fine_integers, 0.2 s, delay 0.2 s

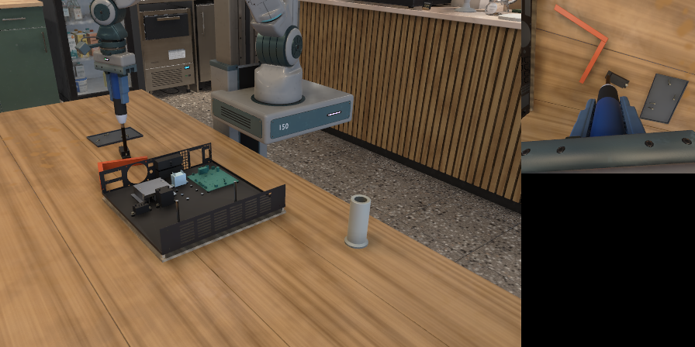R -69 -445 939, 0 0 -100, -94 -34 0, 32. Base. Camera 1146 -868 1304, -72 54 -43, 59 81 0
-6855,-44451,93933,25696,-17985,-7,3227,0,0,0

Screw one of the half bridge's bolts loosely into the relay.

-2374,-44441,99322,27430,-15217,-9,37,0,0,3
